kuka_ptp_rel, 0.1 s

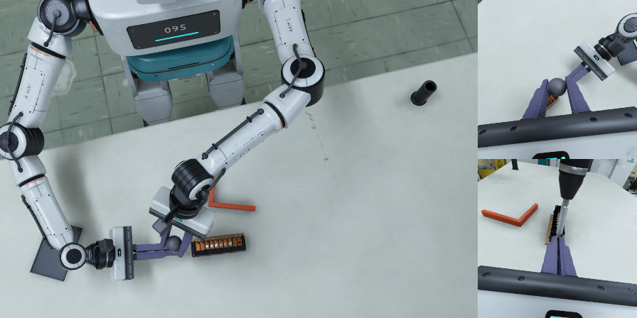R joints 60 37 -72 54 139 -64 86, 586 -124 55, 10 89 -44, 99 -11 0, 3. L joints 102 2 -95 65 93 -65 26, 595 -110 217, 33 -32 -89, -63 -77 4, 35. Torso joints 308. Base. Camera 727 7 1278, -27 7 -96, 22 97 1

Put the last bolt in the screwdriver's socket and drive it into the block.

R: PTP_REL {A1 0.01, A2 0.06, A3 0.04, A4 -0.01, A5 0.02, A6 -0.09, A7 -0.01}
R: GRIP(0.0)
L: PTP_REL {A1 -0.05, A2 -0.03, A3 -0.04, A4 0.04, A5 -0.06, A6 0.04, A7 0.08}
L: GRIP(25.9)
